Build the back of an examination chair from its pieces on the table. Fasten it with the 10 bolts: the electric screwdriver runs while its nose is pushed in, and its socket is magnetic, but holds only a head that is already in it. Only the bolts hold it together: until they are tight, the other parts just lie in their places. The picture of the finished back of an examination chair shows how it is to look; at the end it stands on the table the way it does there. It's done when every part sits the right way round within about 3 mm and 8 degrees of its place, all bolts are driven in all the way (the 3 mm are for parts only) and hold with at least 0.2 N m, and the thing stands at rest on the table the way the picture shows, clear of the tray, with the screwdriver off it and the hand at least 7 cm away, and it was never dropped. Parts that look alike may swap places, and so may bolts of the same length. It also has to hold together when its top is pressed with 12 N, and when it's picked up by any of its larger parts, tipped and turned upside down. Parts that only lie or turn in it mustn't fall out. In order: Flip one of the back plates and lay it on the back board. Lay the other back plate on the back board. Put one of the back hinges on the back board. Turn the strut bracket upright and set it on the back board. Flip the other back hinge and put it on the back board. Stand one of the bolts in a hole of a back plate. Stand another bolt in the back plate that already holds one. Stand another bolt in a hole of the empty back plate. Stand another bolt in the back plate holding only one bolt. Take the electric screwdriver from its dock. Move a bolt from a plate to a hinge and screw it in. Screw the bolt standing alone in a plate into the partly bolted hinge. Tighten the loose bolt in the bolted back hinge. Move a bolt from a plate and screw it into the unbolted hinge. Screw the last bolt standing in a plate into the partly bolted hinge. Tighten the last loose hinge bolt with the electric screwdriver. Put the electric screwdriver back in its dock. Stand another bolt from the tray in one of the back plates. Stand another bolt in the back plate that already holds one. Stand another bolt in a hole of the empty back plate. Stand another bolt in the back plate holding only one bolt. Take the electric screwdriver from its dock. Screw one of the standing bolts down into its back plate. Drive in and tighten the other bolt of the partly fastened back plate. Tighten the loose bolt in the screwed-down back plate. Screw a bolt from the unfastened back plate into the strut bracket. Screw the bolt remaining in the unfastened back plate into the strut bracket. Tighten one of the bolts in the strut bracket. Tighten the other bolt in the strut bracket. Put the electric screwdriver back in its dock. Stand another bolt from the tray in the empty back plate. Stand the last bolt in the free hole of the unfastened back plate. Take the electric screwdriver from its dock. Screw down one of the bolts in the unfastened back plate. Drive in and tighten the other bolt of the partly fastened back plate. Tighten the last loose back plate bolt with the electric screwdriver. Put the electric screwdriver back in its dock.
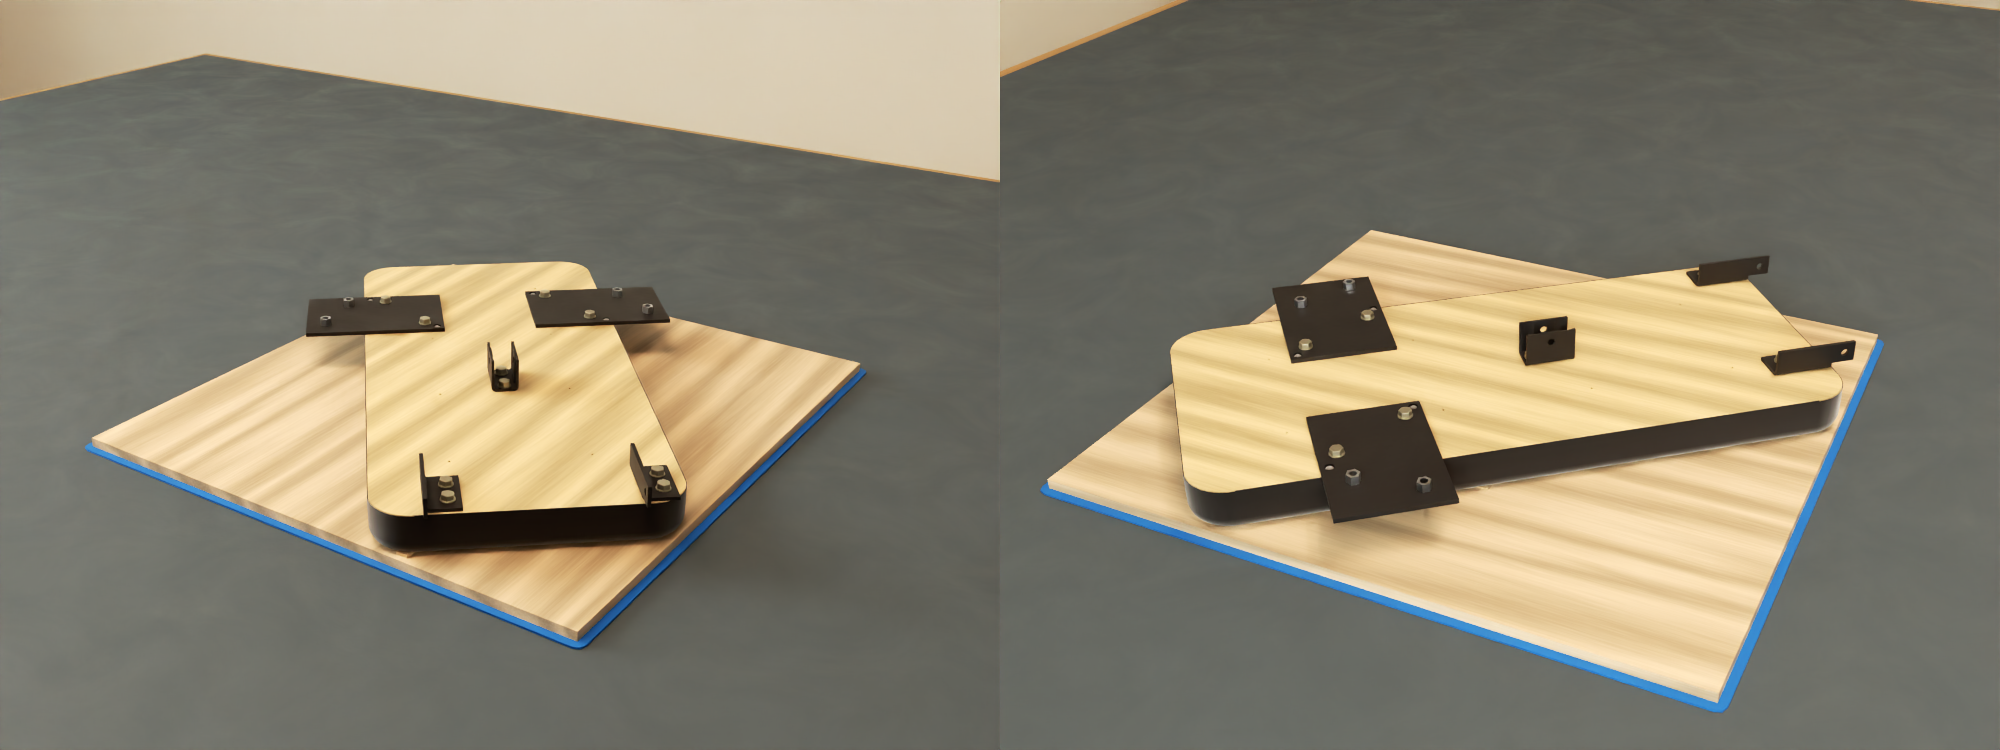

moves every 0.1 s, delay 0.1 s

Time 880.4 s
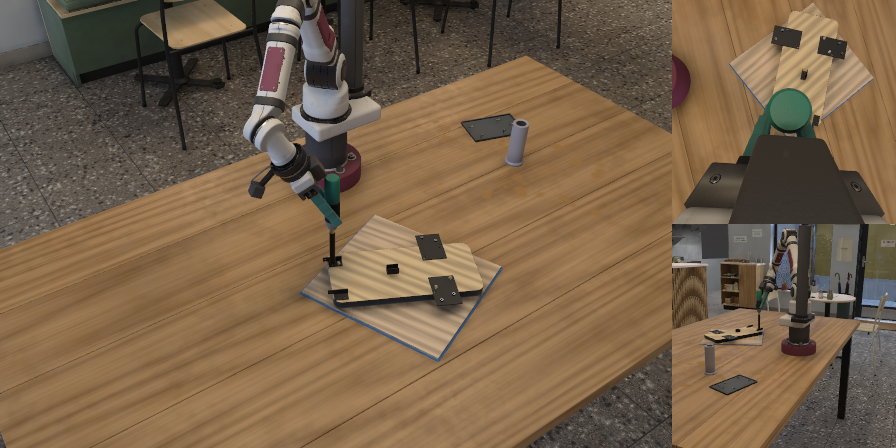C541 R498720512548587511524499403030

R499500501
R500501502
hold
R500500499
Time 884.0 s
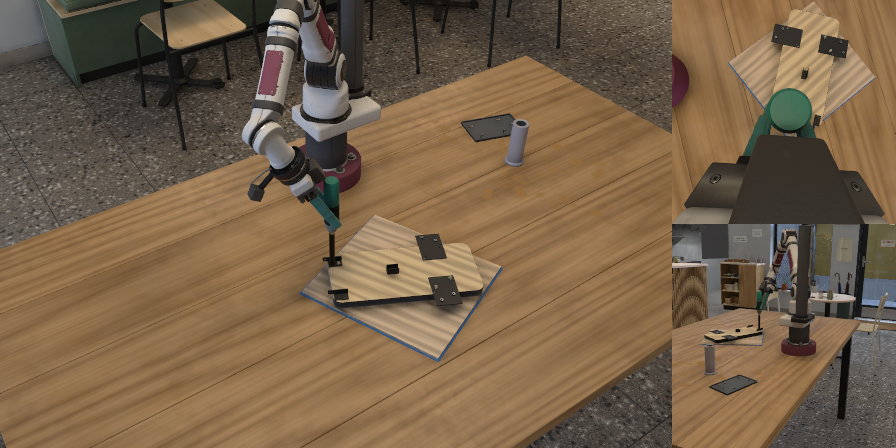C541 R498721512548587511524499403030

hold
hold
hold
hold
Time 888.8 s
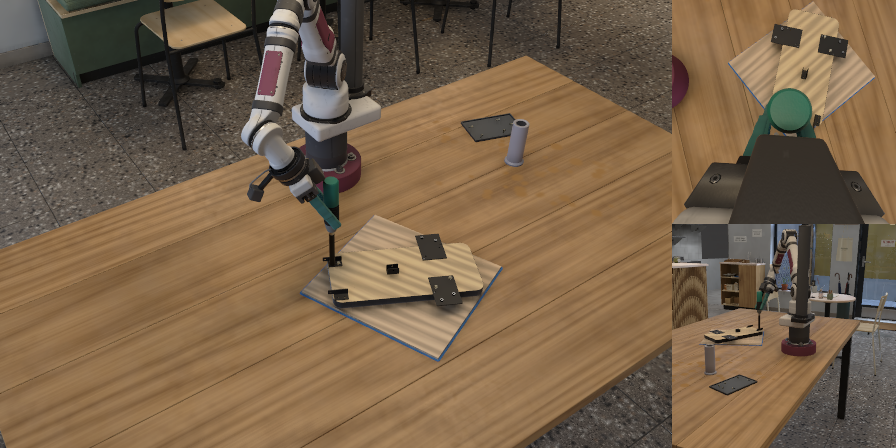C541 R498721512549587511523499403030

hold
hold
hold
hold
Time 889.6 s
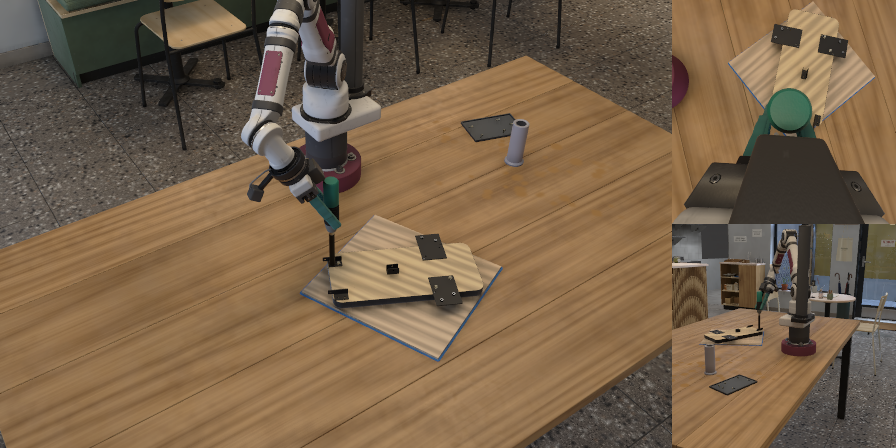C541 R498721512549587510523499403030

hold
hold
R500500500
R500498501
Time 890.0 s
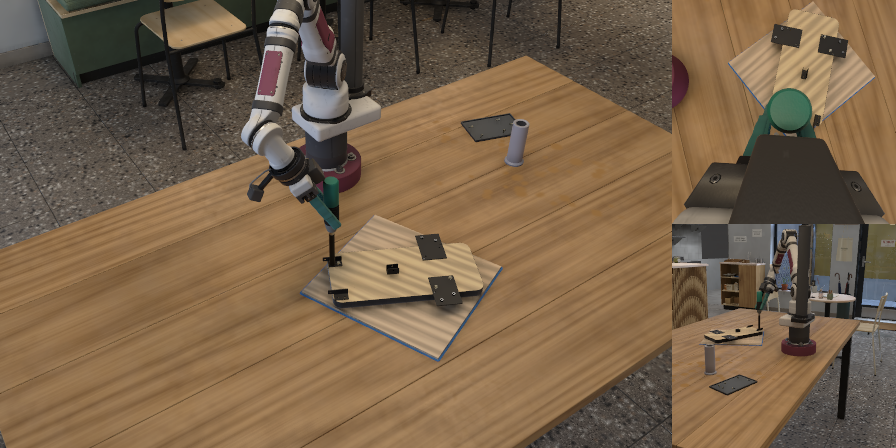C541 R498721512549587510523499403030

R502495501
R503491501
R506491501
R508497500
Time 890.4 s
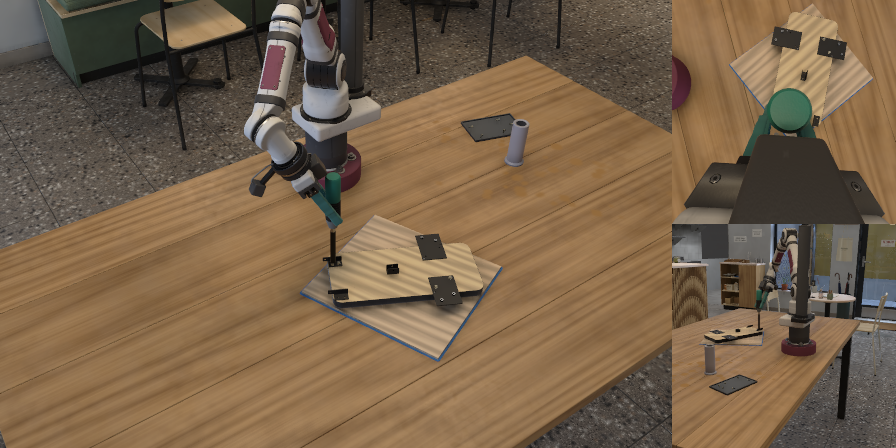C541 R499719513548587510523499403030

R507501500
R503502500
R501502500
hold
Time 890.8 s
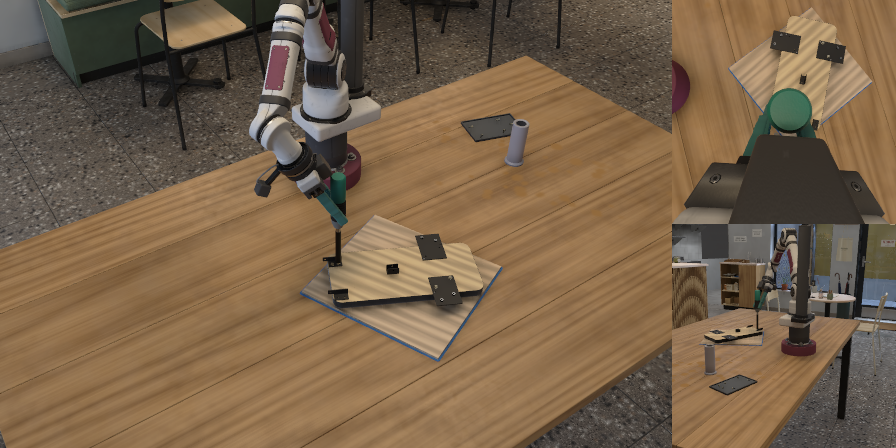C541 R501719513548587510523499403030

R500500501
R500500501
R501500500
hold
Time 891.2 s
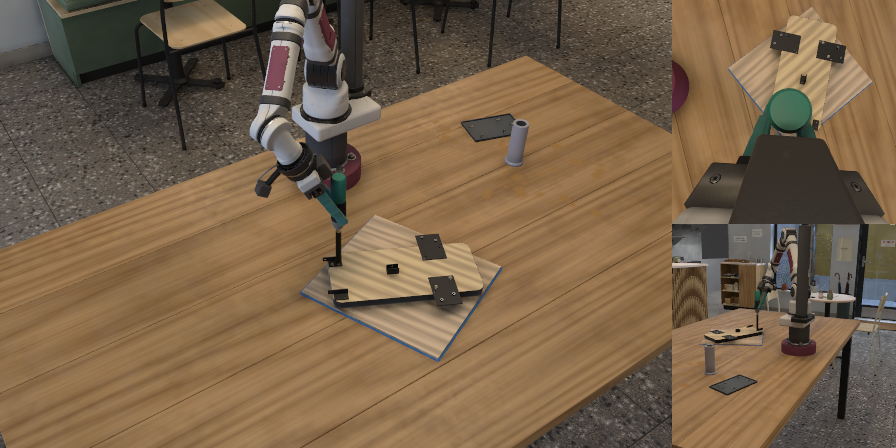C541 R501720513548587510523498403030

hold
R500499499
hold
R498500499
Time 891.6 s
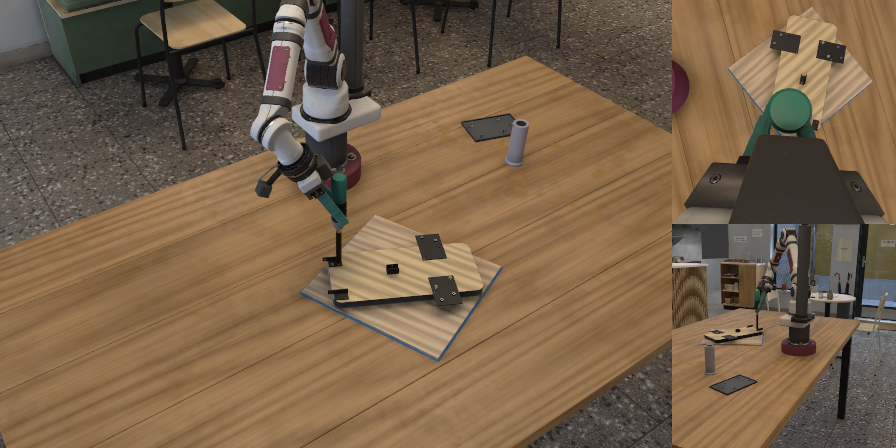C541 R502720513548587510523499403030

R498500500
R498500501
R500500502
hold
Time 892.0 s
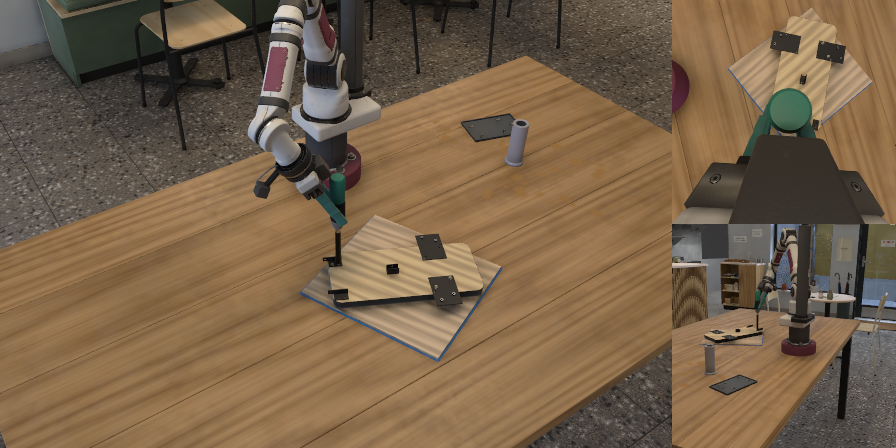C541 R501720513549587510523499403030

R501501501
R501501500
hold
hold
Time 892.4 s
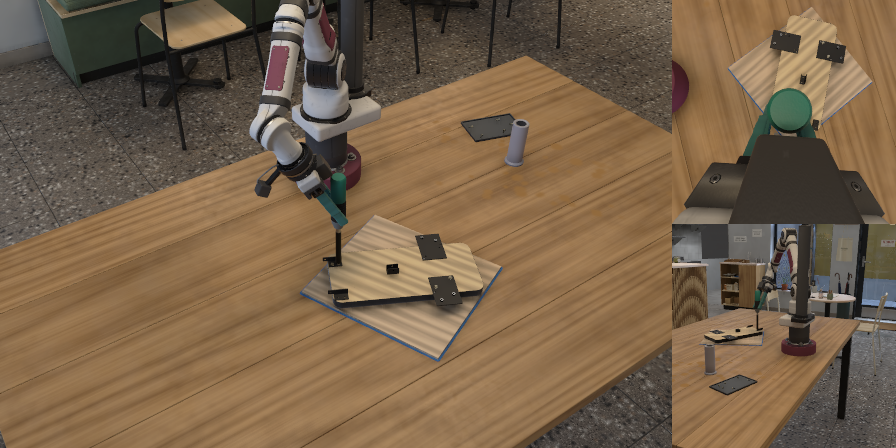C541 R501720513548587510523498403030

hold
hold
hold
hold
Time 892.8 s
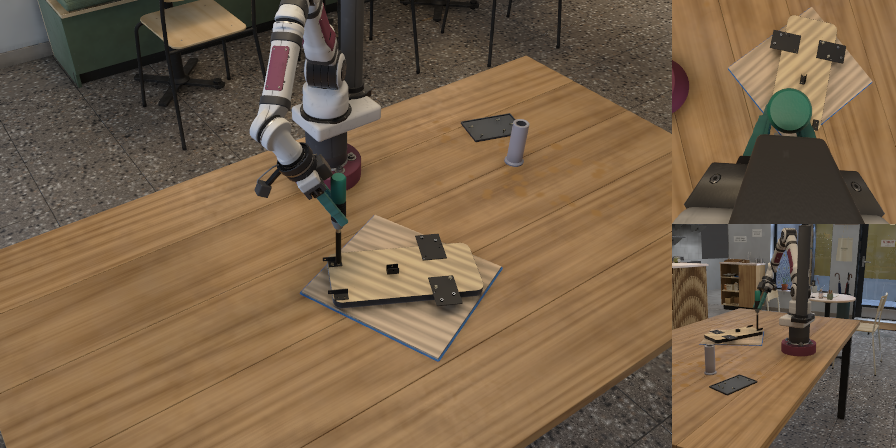C541 R501720513548587510523498403030

hold
hold
hold
hold
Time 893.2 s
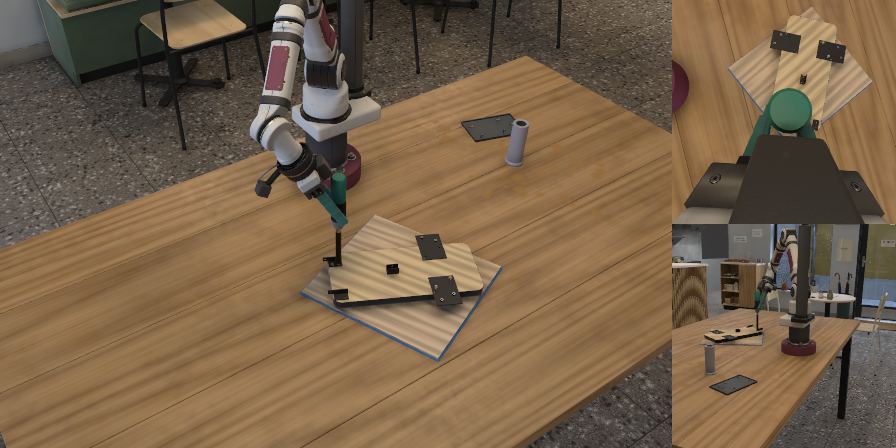C541 R501720513548587510523498403030

R500501500
hold
R500503500
R500505500
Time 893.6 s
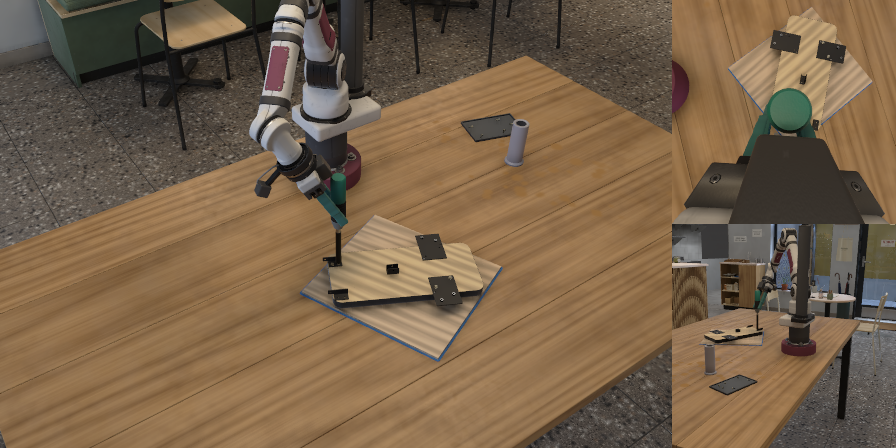C541 R501720513548587510523499403030

hold
R501503501
R501503501
R500502500
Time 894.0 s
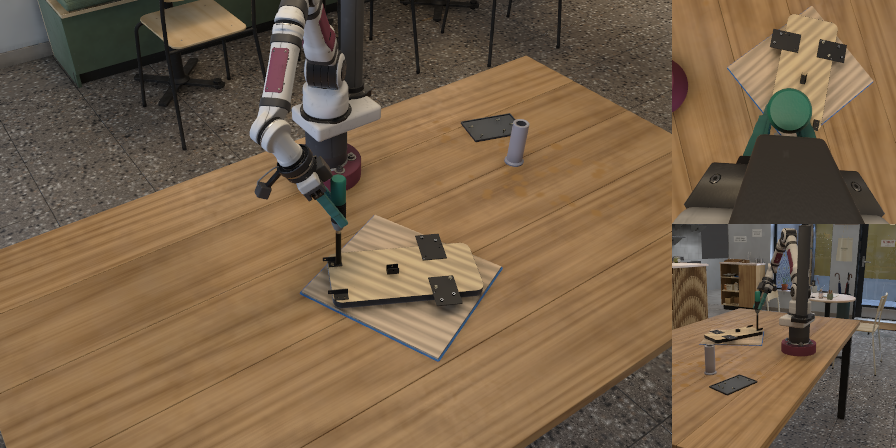C541 R501721513548587510523498403030

hold
R500503500
hold
hold
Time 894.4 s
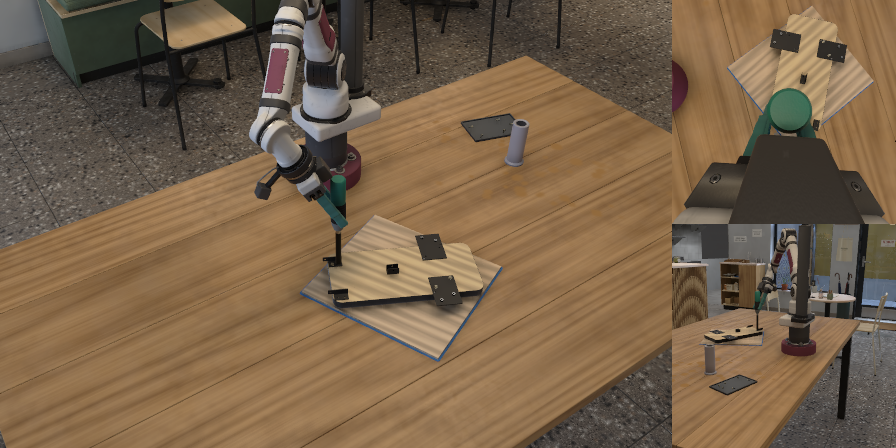C541 R501721513548587510523499403030

hold
R500503500
hold
R501503501
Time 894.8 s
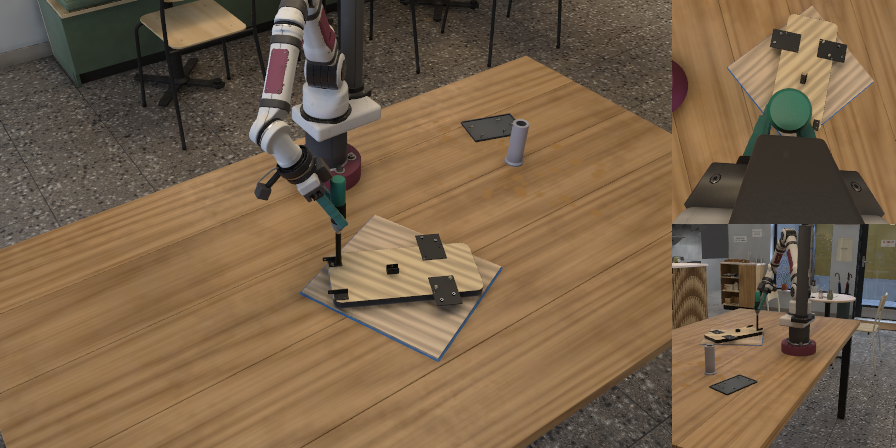C541 R501721513548587510523499403030

hold
R500503500
hold
hold
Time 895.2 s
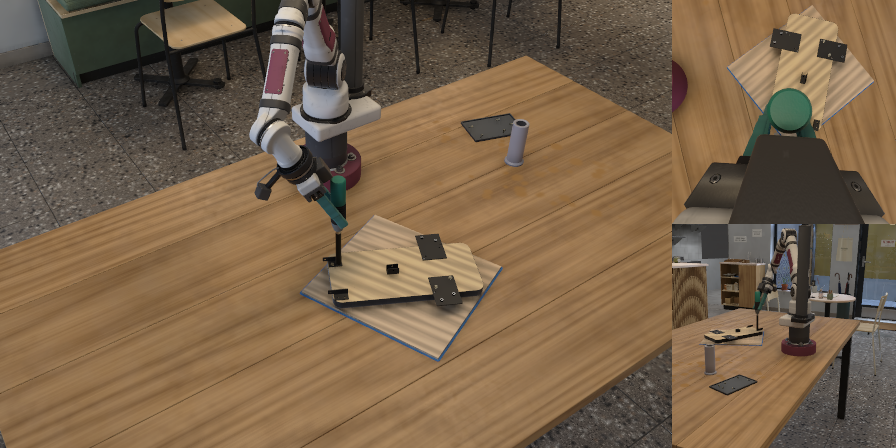C541 R501721513548587510523499403030

hold
hold
hold
hold
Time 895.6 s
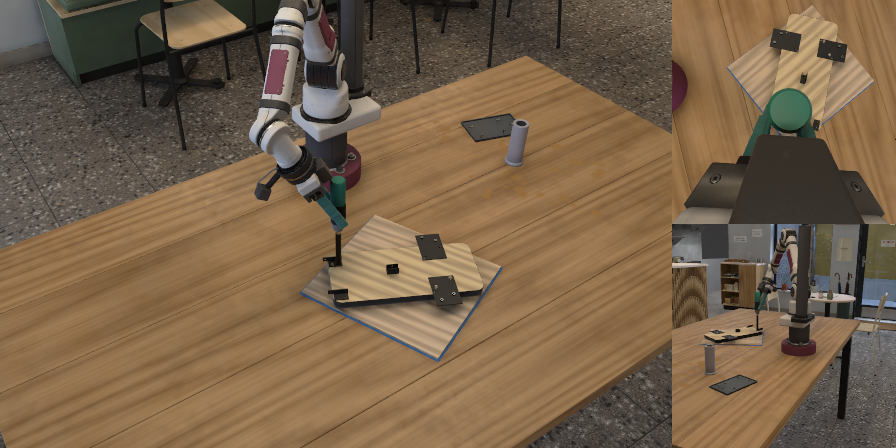C541 R501721513548587510523499403030

hold
hold
hold
hold
